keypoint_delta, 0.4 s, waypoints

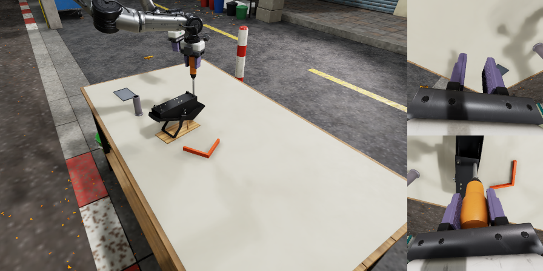R -48 449 1123, 0 100 1, 89 0 -45, 37. L -151 500 1491, 1 100 0, -47 1 -88, 28. Base. Camera 788, 0 61 80, 100 0 0

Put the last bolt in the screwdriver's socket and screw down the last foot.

R500499500534499484468499517 L500500500
